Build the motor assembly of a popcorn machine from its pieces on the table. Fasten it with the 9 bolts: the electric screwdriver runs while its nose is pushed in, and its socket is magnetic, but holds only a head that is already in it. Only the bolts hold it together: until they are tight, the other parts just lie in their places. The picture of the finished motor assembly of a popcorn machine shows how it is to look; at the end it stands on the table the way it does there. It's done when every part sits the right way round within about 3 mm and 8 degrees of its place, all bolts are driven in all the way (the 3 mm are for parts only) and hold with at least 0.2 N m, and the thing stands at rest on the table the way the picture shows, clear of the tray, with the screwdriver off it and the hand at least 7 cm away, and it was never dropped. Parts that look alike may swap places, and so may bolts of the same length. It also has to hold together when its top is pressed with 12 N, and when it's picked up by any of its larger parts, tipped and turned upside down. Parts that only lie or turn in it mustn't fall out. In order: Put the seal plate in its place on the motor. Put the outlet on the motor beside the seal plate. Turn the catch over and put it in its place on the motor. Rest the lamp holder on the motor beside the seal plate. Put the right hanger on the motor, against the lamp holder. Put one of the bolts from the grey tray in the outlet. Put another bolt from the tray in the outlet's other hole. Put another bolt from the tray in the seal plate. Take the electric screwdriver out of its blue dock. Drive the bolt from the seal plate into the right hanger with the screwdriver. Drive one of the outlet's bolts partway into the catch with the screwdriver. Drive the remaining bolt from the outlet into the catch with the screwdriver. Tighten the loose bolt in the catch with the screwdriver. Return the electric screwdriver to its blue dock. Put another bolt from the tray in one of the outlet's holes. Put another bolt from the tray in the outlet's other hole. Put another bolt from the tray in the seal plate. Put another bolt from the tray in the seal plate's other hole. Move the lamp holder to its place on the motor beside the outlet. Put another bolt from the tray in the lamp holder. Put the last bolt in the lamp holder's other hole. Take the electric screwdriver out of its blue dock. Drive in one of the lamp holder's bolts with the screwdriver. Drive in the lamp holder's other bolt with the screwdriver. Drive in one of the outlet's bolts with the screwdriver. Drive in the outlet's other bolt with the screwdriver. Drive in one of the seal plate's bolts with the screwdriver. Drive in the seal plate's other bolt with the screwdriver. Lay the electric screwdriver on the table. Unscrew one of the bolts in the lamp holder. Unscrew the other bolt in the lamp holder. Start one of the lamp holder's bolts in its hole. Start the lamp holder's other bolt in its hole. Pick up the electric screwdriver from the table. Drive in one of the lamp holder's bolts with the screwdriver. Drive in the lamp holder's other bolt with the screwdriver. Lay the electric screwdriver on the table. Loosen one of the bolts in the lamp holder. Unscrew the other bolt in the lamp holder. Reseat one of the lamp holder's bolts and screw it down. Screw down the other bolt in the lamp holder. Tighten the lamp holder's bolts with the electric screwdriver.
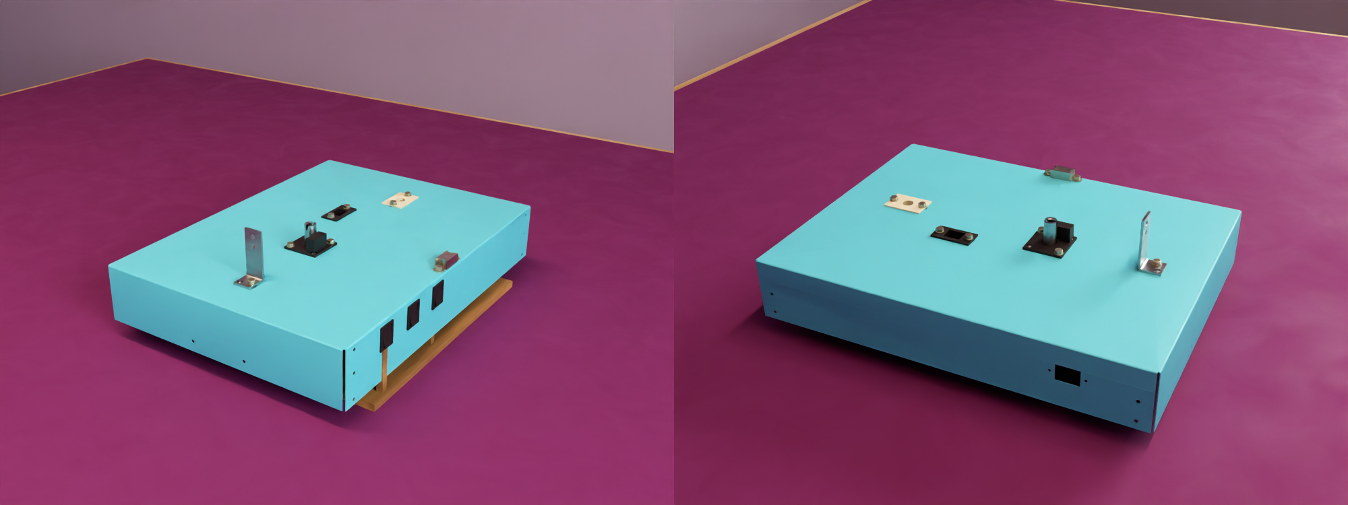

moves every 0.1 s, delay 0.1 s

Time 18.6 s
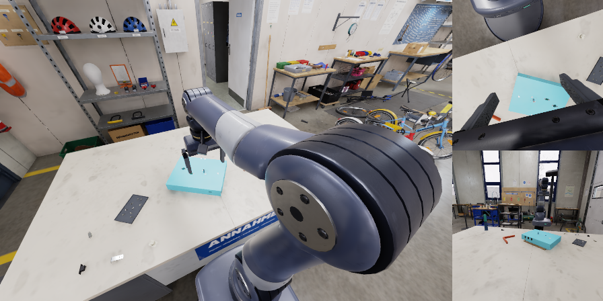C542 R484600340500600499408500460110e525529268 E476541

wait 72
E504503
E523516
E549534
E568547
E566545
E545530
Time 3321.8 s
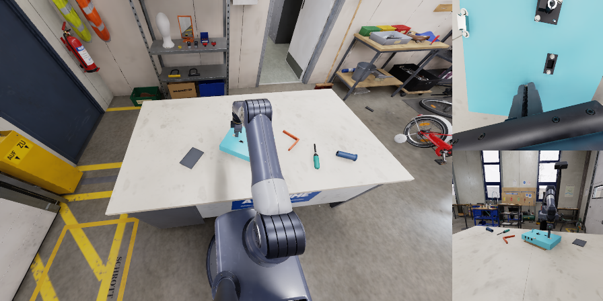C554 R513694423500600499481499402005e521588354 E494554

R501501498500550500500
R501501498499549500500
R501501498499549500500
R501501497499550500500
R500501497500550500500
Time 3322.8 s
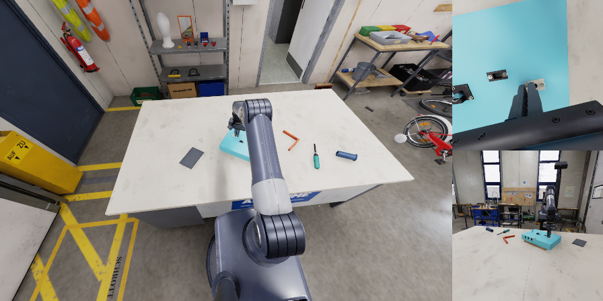C554 R517693421499600500414499550005e525586351 E494554

R499501498500550500500
R499501498500548500500
R499501498500530501500
R499501498500511501500
hold
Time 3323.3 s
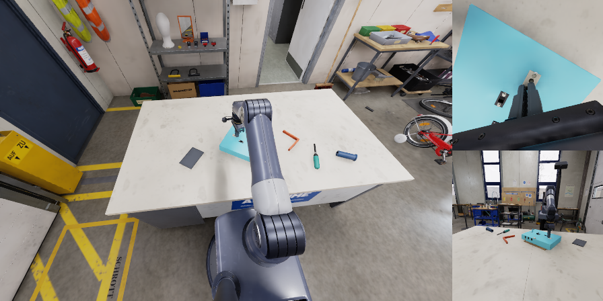C554 R513694423500600500471500596005e521588354 E494554

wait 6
R499500498
hold
R499499498
hold
hold
hold
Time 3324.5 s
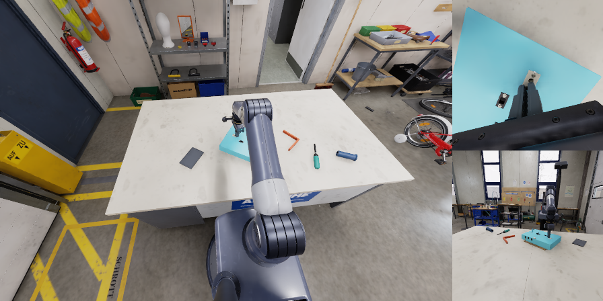C554 R517693421500600501471499596005e524586351 E494554

hold
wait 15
R499499498499500500514
R499499498499500500507
R499499499500499500500
hold
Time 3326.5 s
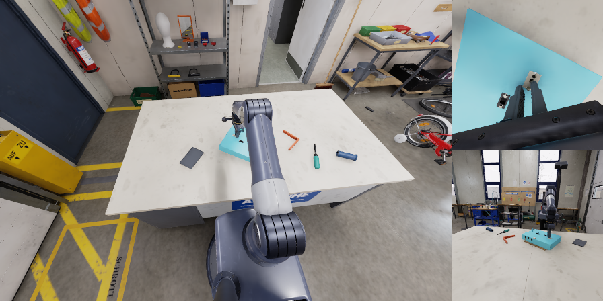C554 R513694423500600500472500596012e521588353 E494554

hold
R501501499
R502502499500496501500
R501502499500479501500
R500500499500460500500
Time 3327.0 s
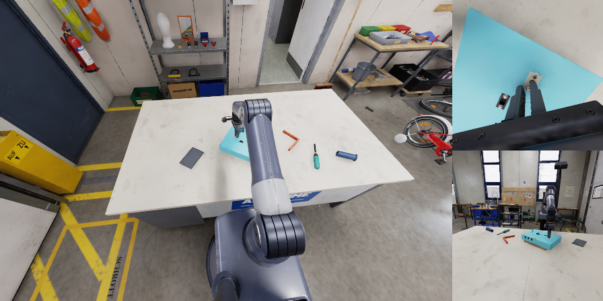C554 R513695423500600500469500595012e521588354 E494554

R500499499500451500500
R500499500500451500500
R500499500500451500500
R500499499500450500500
R500499499500450500500
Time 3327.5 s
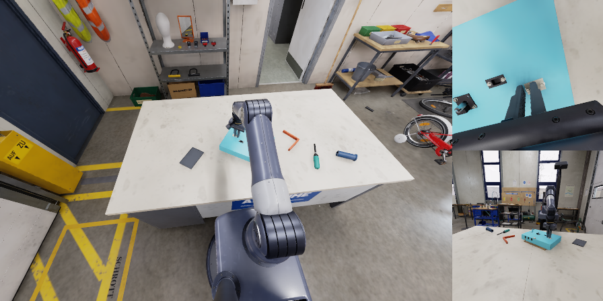C554 R513695423499600499408500538012e521588354 E494554

R500499499500450500500
R501499499500450500500
R501499499500451500500
R501499499500451500500
R500499499500450500500
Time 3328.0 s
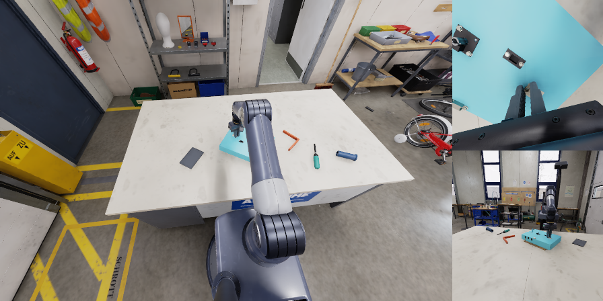C554 R513695423500600499421499439012e521588354 E494554

R500499499500451500500
R501499499500451501500
R501499499500451501500
R501499499500451500500
R501499499501450500500
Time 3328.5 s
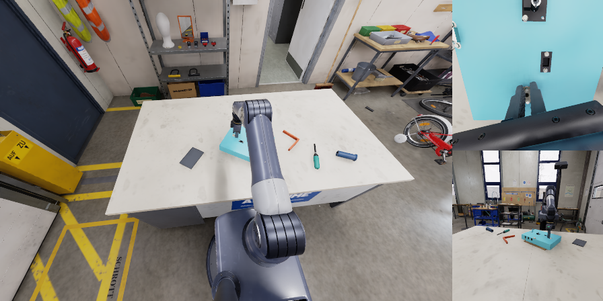C554 R513695423500600498503498400012e521588354 E494554

R501499499501450500500
R501499499500451500500
R500500499500450500500
R500500499500450500500
R500499500500453500500
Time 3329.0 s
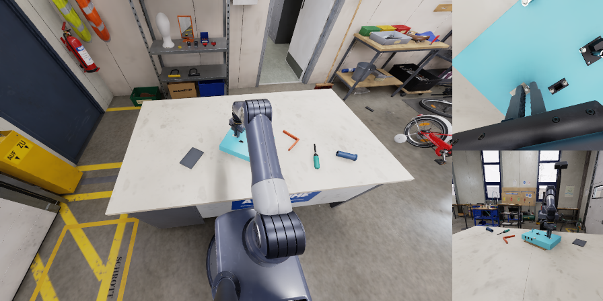C554 R513695423500600499578499437012e521588354 E494554

R501499500500472500500
R501499499500490500500
hold
R500499499500500500488
hold
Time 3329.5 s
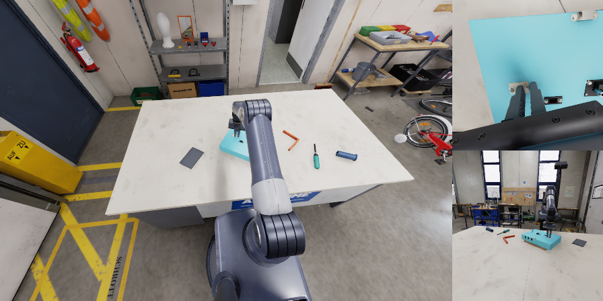C554 R513695423501600499597499478012e521588354 E494554

hold
hold
R501499499501504500500
R501499500501524500500
R501499500500544500500
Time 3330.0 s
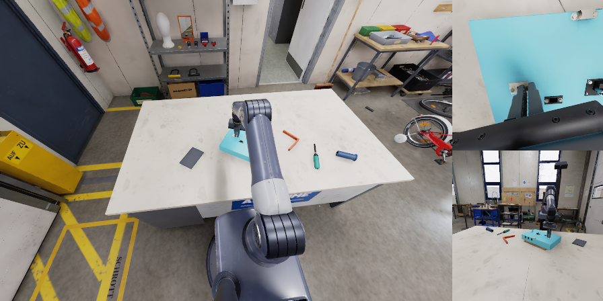C554 R513695423501600499597499475006e521588354 E494554

R501499500500553500500
R502499499500554500500
R502499499500555500500
R502499499500555500500
R502499499500555499500
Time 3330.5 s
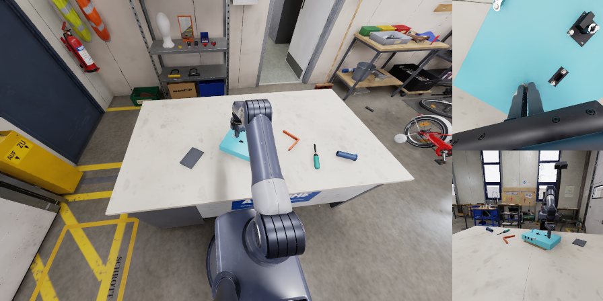C554 R517693421499600499526499404006e525587352 E494554

R502499499500555499500
R502499498499555500500
R502499498499554500500
R502499498499554499500
R502499497499554499500
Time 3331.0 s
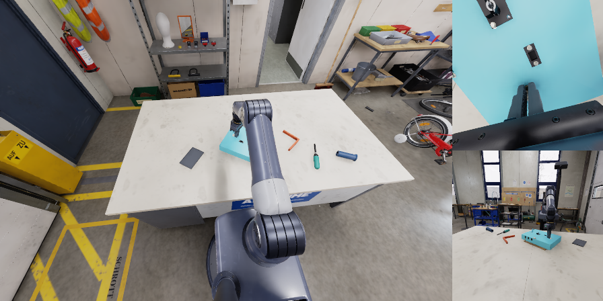C554 R517693421499600499429499429006e525587352 E494554

R502499497500554500500
R502499497500554500500
R502499497499555500500
R501499498499554500500
R501499498499555500500
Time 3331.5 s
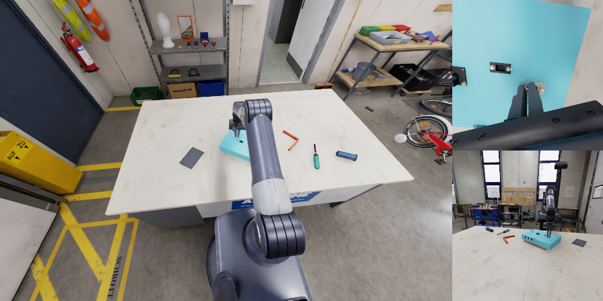C554 R517693421499600500403499526006e525586351 E494554

R500499498499554500500
R500499498500555500500
R500499499500551500514
R499499499500531501505
R499499499500511501500
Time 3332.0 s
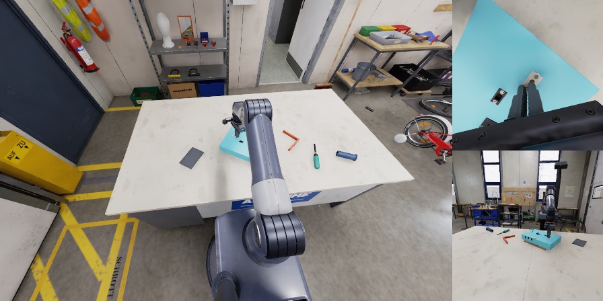C554 R513695423500600500461500592010e521588354 E494554

hold
R501499499500496500500
R501499499500477500500
R501500499500456500500
R501500499500446500500
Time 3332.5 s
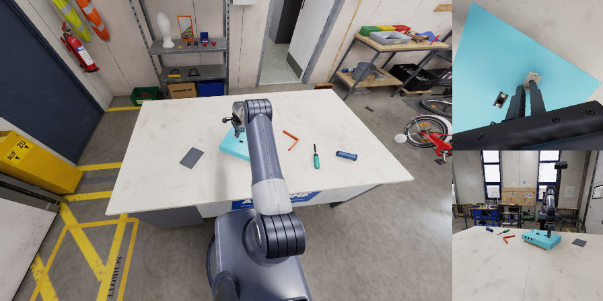C554 R513695423499600500457500590011e521588354 E494554

R501499499500445500500
R500499499500446500500
R500499499500446500500
R501499499500445500500
R501499499500446500500
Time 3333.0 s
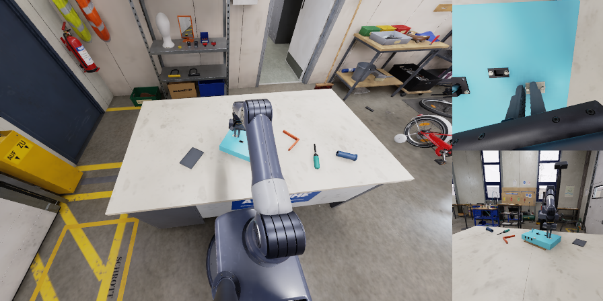C554 R513695423499600499400499508011e521588354 E494554

R501499499500445500500
R500499499500445500500
R500499499500445500500
R500499499500445500500
R500499499500445500500
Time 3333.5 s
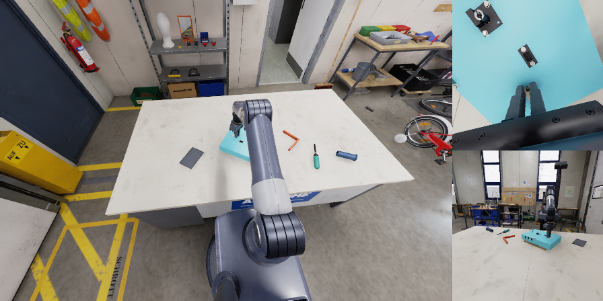C554 R513695423500600498451498413011e521588354 E494554

R501499500500445500500
R501499500501445500500
R500500499500445501500
R500499498500445500500
R501499499500445500500
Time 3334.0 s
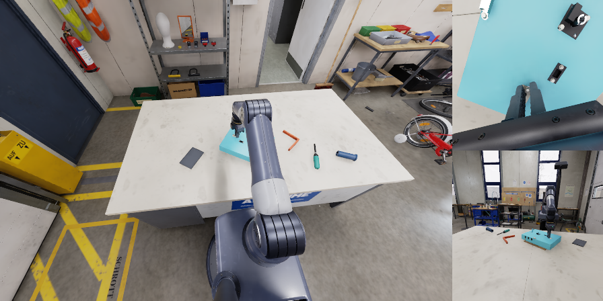C554 R513695423500600498551498414011e521588354 E494554

R500499499500445500500
R500499499500449500500
R500499499500468500500
hold
hold
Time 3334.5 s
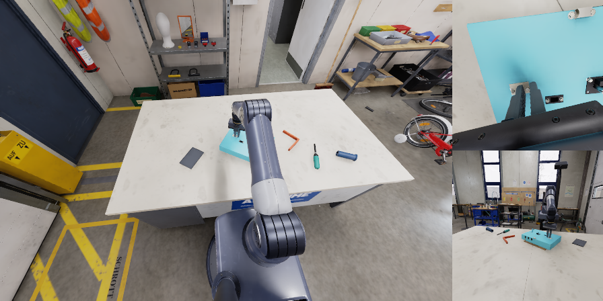C554 R513695423501600499597499477011e520588354 E494554

R501499500501500500489
hold
hold
hold
R500499499500504500500
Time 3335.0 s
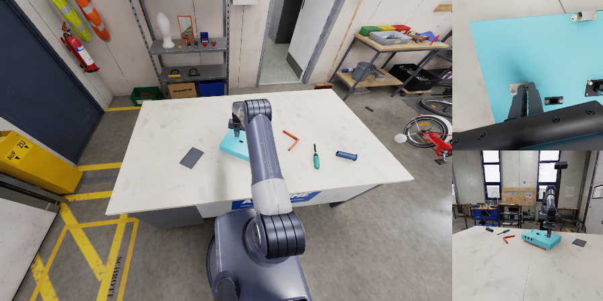C554 R513695423501600499597499478006e521588354 E494554

R500499499500523501500
R501499499500544501500
R501499499500553500500
R501499499500554500500
R501499499500554500500
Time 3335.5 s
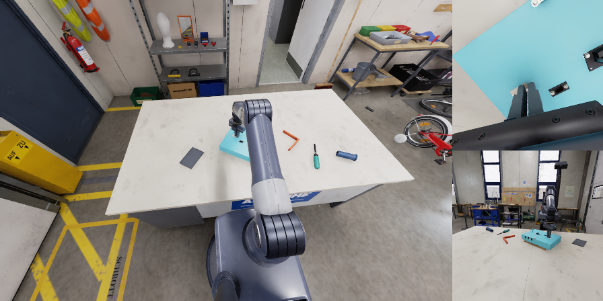C554 R513695423500600499563499422006e521588354 E494554

R501498499500555500500
R501498499499554500500
R501498499500551500500
R501498499500532500500
hold
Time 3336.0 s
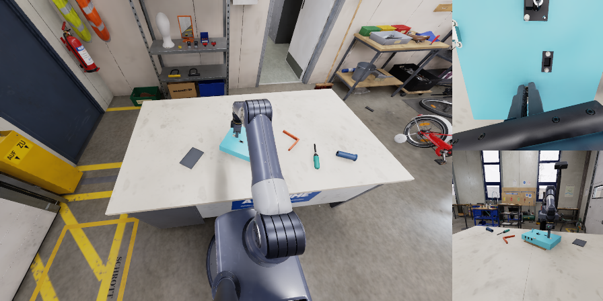C554 R517693421499600499477499403006e525586352 E494554

R501498499500502500500
hold
hold
hold
hold
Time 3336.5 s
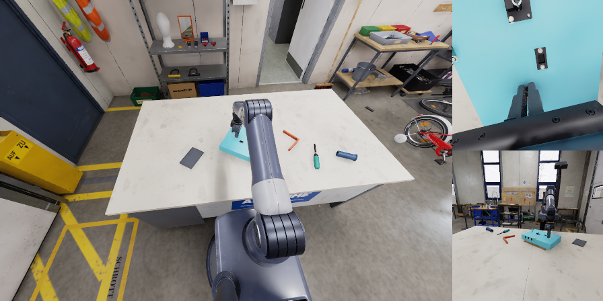C554 R517693421499600499467499406006e525586352 E494554

hold
R501498499500502499500
R501498499500521499500
R501498499500542500500
R500498499500553500500
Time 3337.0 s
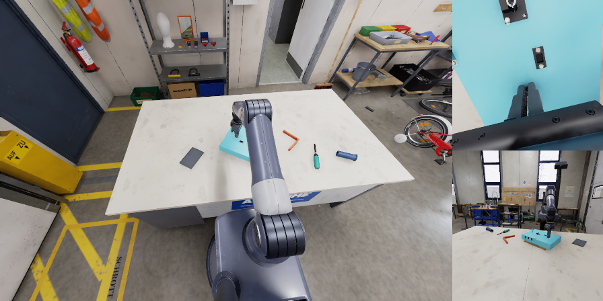C554 R517693421500600499447499415006e525586352 E494554

R500498499500554500500
R500498499500554500500
R500498499500554501500
R500498499500555501500
R500498499500554500500
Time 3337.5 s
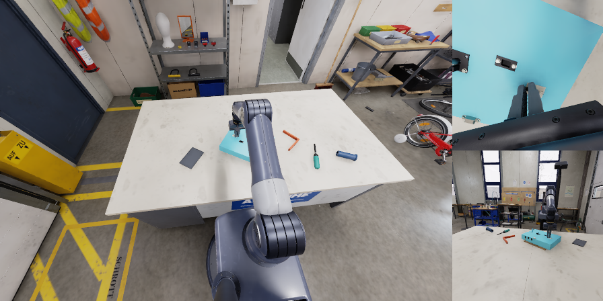C554 R517693421499600499400499502006e525586351 E494554

R500498499500555500500
R500498500500555500500
R500498500500554500500
R500498500501552500514
R500498500501534500506
